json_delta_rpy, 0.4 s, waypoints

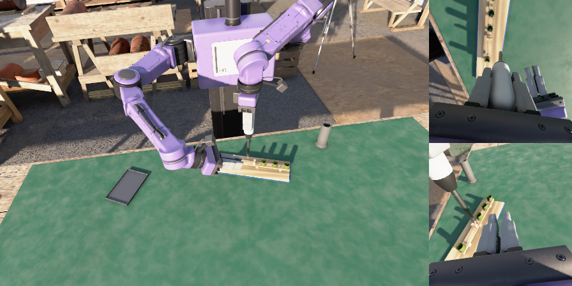R 584 -78 153, -8 90 -43, 100 8 0, 9. L 513 -28 255, 0 0 -100, 92 -38 0, 32. Base. Camera 1143 -174 779, -73 4 -68, 11 99 -7

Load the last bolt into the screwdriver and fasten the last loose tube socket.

{"right": {"position": {"x": 0.1, "y": -14.5, "z": 15.5}, "rotation": {"roll": 0.1, "pitch": 0.2, "yaw": 0.2}}, "left": {"position": {"x": -56.4, "y": -38.3, "z": -37.9}, "rotation": {"roll": -0.1, "pitch": 0.4, "yaw": -35.9}, "grip": 0.00}}
